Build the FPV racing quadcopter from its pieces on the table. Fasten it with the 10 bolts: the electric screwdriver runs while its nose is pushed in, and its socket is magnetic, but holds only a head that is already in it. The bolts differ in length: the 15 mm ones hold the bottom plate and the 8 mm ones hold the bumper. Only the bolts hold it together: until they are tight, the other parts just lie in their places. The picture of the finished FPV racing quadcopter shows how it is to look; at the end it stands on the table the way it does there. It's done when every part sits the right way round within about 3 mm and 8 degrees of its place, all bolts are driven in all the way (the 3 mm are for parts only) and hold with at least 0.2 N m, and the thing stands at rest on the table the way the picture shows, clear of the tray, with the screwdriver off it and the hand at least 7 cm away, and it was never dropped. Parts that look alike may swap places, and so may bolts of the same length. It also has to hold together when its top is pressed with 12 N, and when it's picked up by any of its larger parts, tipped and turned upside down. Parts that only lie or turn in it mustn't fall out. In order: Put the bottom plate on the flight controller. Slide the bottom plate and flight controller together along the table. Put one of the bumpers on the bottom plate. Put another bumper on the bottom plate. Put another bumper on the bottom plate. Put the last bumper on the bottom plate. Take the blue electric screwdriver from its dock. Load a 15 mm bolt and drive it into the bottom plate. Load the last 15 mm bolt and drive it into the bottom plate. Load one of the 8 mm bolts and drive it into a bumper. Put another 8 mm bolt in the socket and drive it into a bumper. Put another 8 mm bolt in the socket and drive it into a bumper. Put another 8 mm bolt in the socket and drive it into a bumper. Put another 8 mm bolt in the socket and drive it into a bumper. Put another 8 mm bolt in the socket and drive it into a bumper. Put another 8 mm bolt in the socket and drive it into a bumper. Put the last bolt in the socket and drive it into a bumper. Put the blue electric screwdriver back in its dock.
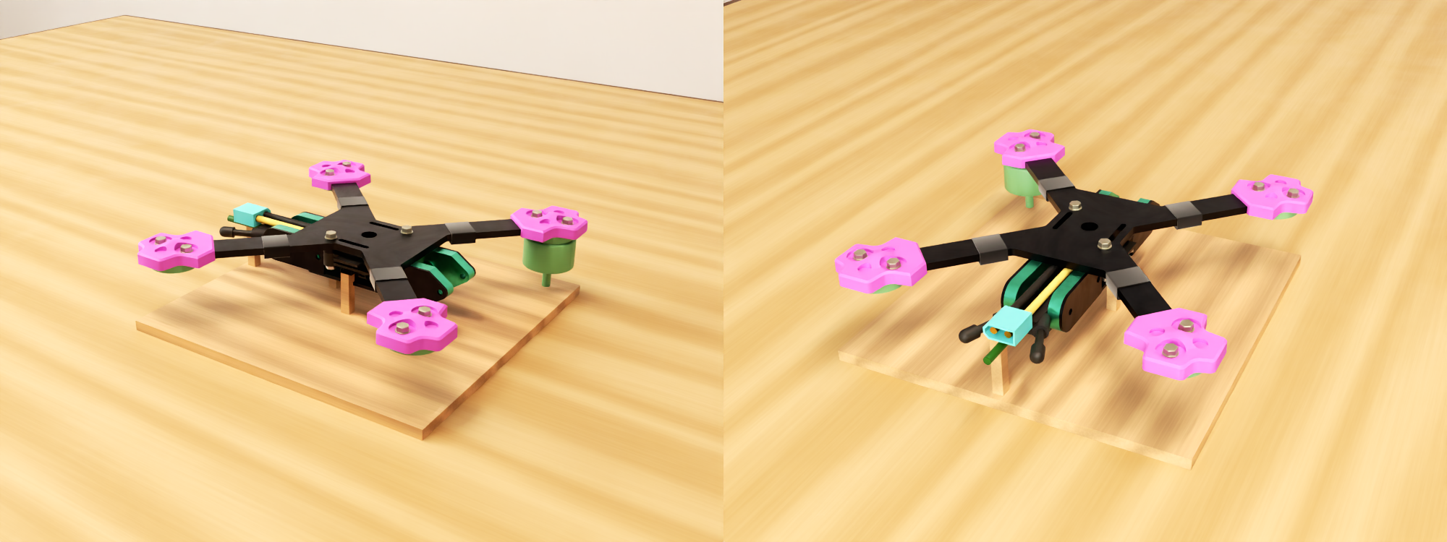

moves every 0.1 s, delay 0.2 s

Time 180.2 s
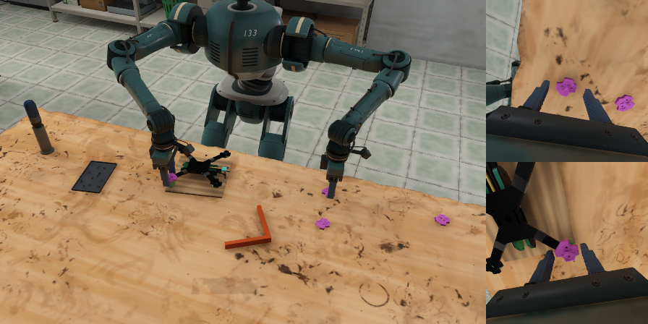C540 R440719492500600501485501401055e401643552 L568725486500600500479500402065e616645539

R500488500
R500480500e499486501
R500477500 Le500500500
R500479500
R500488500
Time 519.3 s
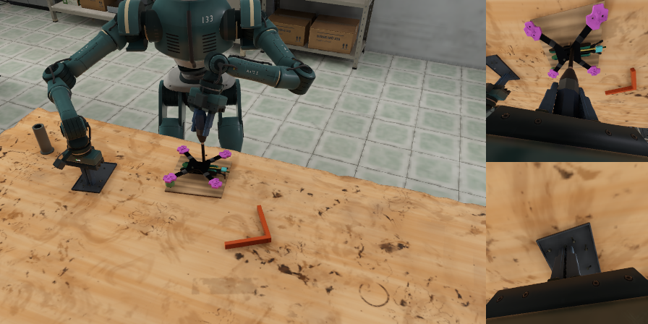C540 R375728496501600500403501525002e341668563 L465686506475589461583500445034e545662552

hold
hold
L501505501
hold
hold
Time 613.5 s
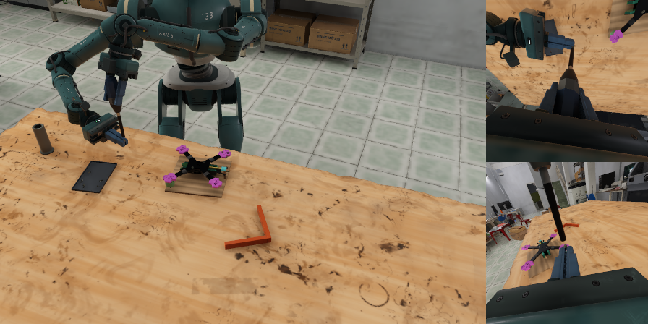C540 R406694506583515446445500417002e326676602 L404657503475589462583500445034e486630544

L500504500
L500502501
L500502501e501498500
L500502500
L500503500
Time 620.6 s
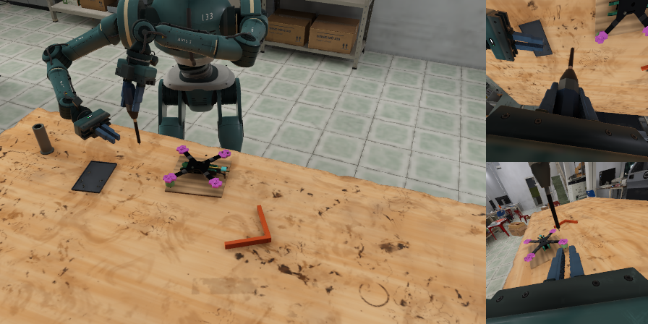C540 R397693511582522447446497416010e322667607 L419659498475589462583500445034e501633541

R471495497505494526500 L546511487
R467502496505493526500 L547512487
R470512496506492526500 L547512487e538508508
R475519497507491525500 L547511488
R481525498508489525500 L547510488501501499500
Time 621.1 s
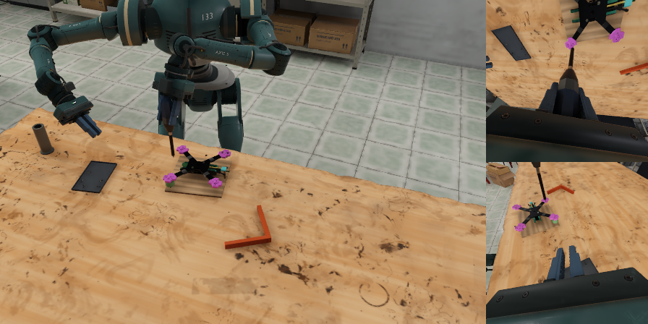C540 R383689509567561458461481410010e318650602 L446667491475589462583500445034e525640542

R485530500509488524500 L546511489
R487534500509488523500 L541512490
R488535501510488523500 L533514493
R489536501510488523500 L519515496
R490534501509488522500 L508515498
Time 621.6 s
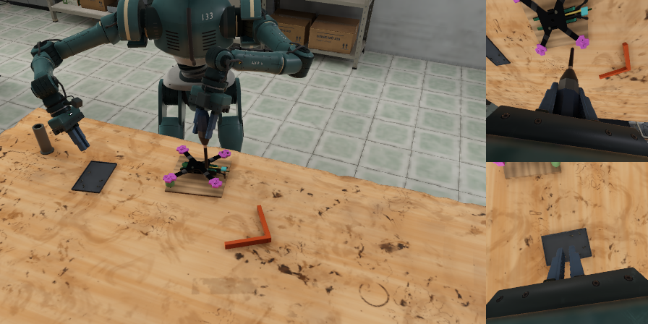C540 R372703508537591480489483402010e324661588 L471673485475590463583500444034e542645548

R491532502508490519500 L502510499e503502502
R493529502506492515500 L500506500
R496522501503496508500
R499514501 L499500501
R500507501
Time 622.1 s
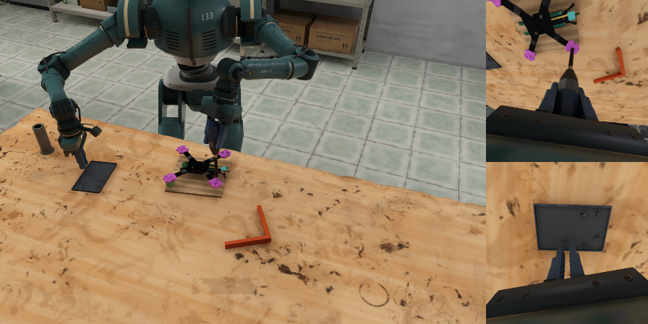C540 R366722509502600500512500401010e332668576 L476680483475590463583500444034e546648551

hold
hold
hold
hold
hold
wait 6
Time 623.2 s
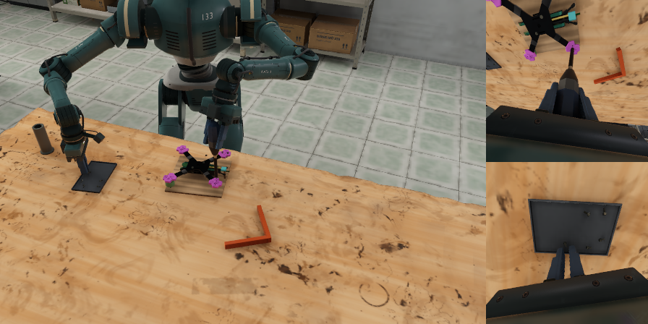C540 R366725509500600501513501401010e333669576 L476681483475590463583500444034e546648551

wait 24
R501500500
R505501501500498500500
R507502501
R505504501499498500500
R502505501
R500505500
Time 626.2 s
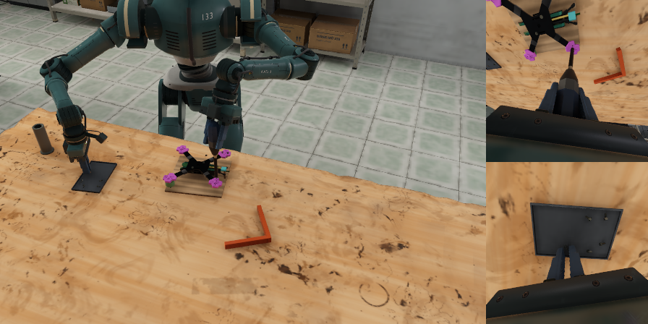C540 R368726509500600500515500401010e333670576 L476681483475590463583500444034e546648551

R500504500
hold
hold
R500500500500500500490
hold
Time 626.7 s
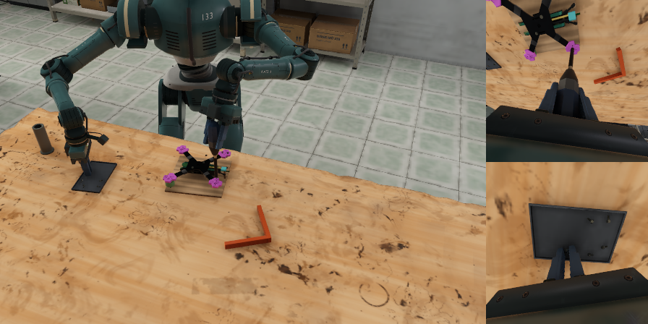C540 R368728509500600500516500401010e333670576 L476681483475590463583500444034e546648551

hold
hold
R501500500
R503497499
R505496498
R505499498
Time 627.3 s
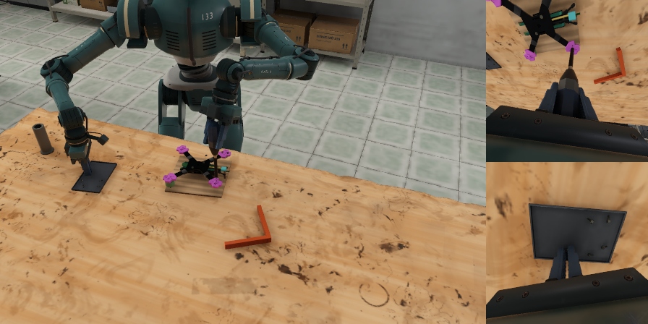C540 R368728509500600500516500401006e333670576 L476681483475590463583500444034e546648551

R504503498500500500515
R502503499500500500504
R500500500
R495496499
R493493499
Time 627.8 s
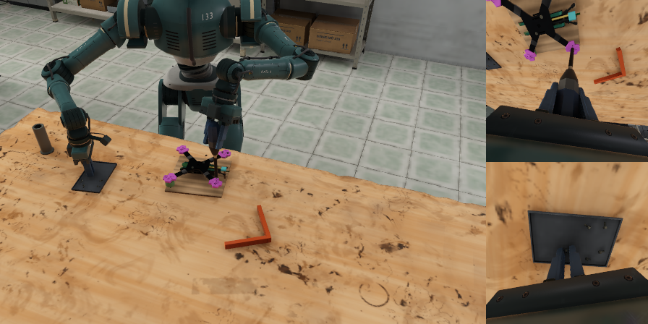C540 R370728508500600500516500401010e335671574 L476681483475590463583500444034e546648551

R495495499
hold
hold
hold
hold
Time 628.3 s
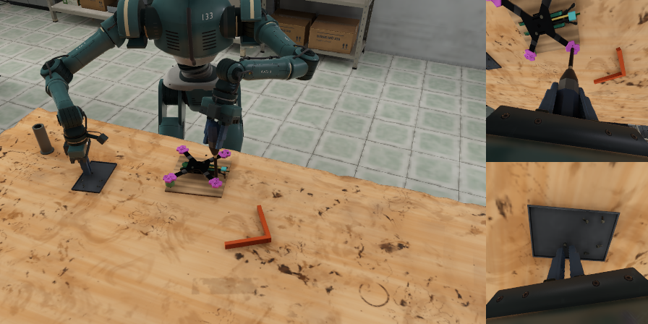C540 R368726508500600500516500401010e334670575 L476681483475590463583500444034e546648551

hold
hold
hold
hold
hold
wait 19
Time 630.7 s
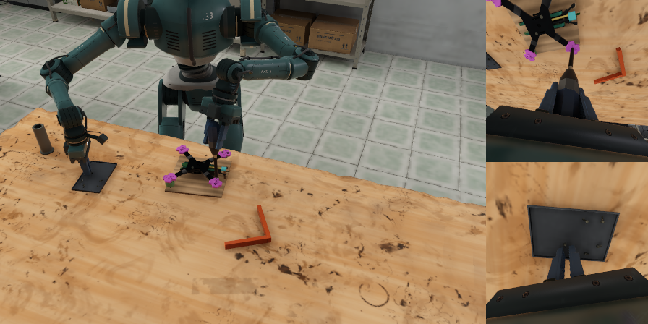C540 R368726508500600500516500401010e334670575 L476681483475590463583500444034e546648551

hold
hold
hold
hold
hold
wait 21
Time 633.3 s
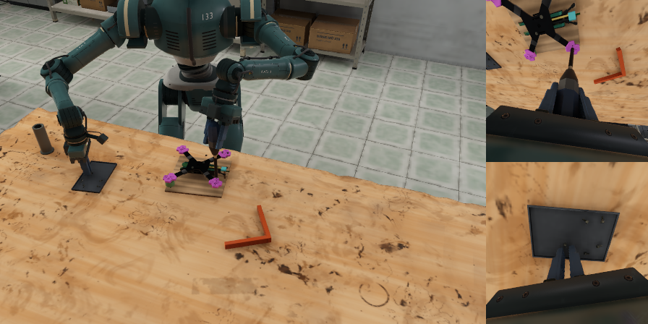C540 R368726508500600500516500401010e334670575 L476681483475590463583500444034e546648551

hold
hold
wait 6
R500501501500501500500
R500504501 L500499500
R499505501 L500500500
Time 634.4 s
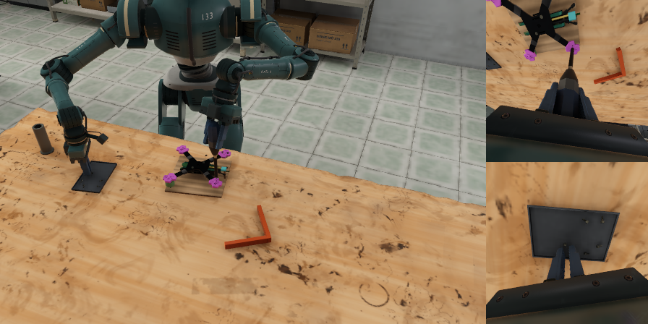C540 R368726508500600500515500401010e334670575 L476681483475590463583500444034e546648551

R500505500501500500490 L499501500
R500504500 L499501501
L500501501
L501502501
L500502500
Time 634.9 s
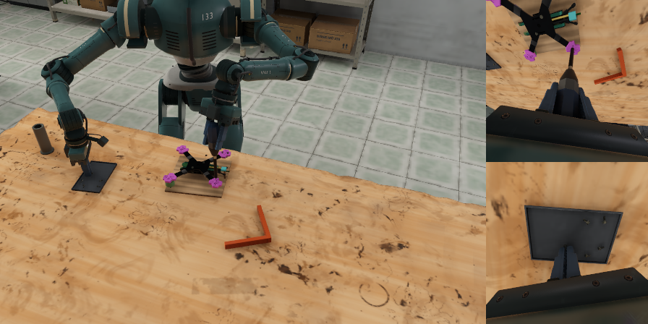C540 R368728508500600501515501401002e335670575 L476682484475590463583500444034e546649551

L500502500
L500502500
hold
L500500500
L500500500
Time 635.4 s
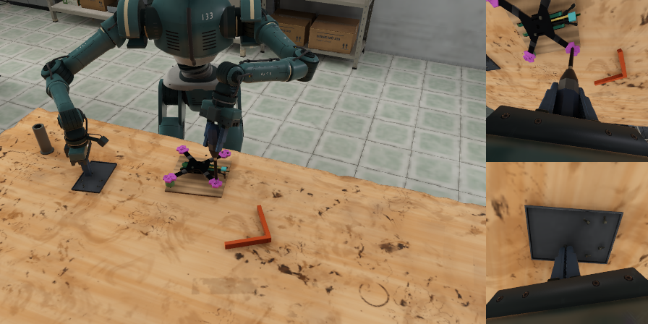C540 R368728508500600501515501401002e334670575 L476683483475590463583500444034e546649551

hold
hold
hold
hold
hold
hold
hold
L500501500
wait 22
L500500500
L500498500
L500496500
L500494500
hold
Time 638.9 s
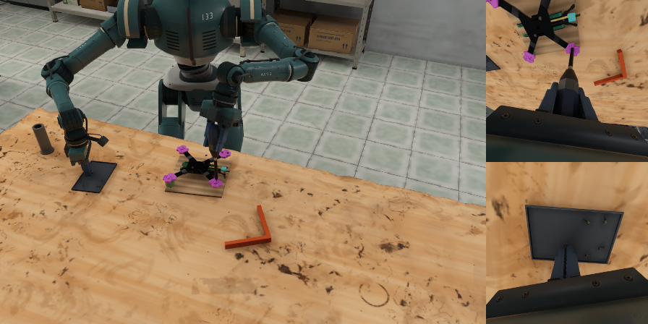C540 R368728508500600501515501401002e334670575 L476683484475590463583500444034e546649551

L499498500
L499500500
L500502500
L500502500
L500501500
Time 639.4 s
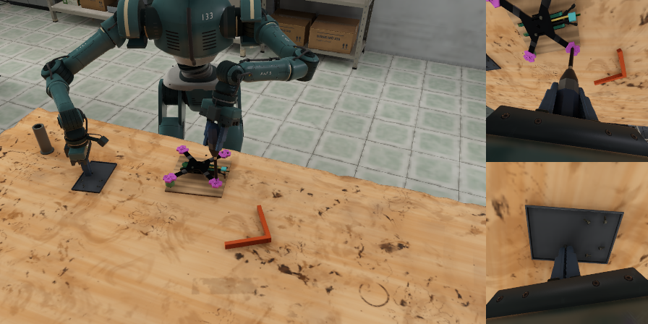C540 R368728508500600501515501401002e334670575 L476683484475590463583500444034e546649551

hold
L500500500
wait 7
L500501500
L500503501
L500504501
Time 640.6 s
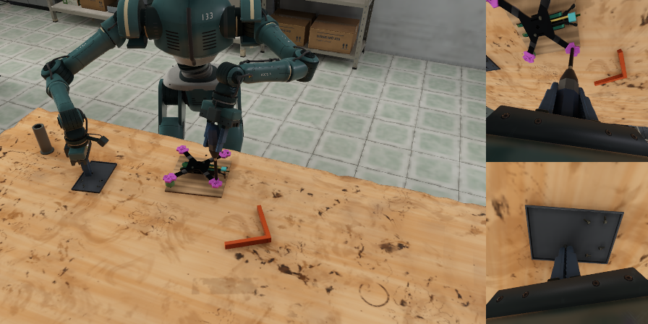C540 R368728508500600501515501401002e334670575 L476683484475590463583500444034e546650551

L500504500
L500505500
L500505500
hold
L500505500
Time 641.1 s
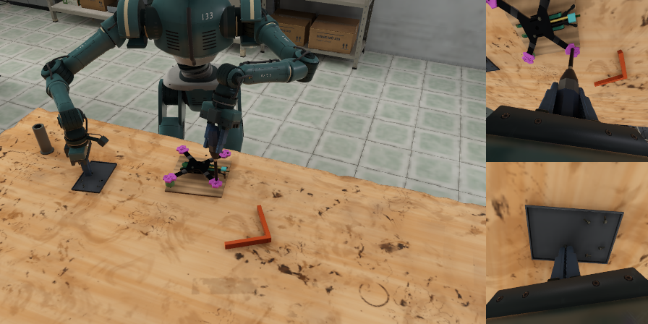C540 R368728508500600501515501401002e335670575 L476685484475590463583500444034e546650551

hold
hold
hold
L500505500
hold
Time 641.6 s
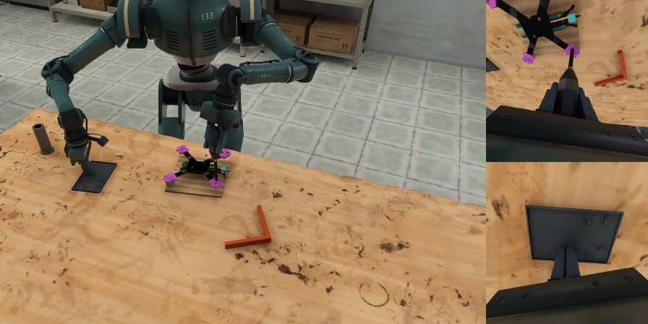C540 R368728508500600501515501401002e335670575 L476685484475590463583500444034e546650551

hold
L500505501
hold
hold
L500505500
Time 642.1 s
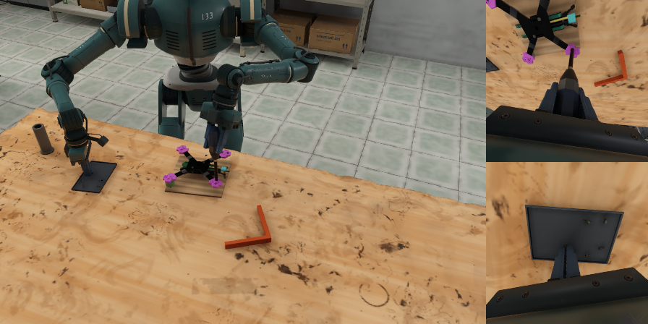C540 R368728508500600501515501401002e334670575 L476685484475589463583500444034e547651551

hold
L500505500
hold
hold
L500505500
